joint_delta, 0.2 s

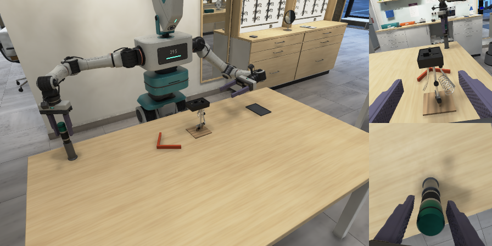R joints 96 112 -91 86 -93 95 9, 217 -683 155, 0 0 -100, -57 -82 0, 56. L joints 21 43 -8 88 -55 92 -76, 427 185 209, -7 -98 -17, -100 7 0, 97. Torso joints 336. Base. Camera 1342 -708 784, -71 46 -53, 56 83 -3

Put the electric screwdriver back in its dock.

R492489568492497564500500 B500500500
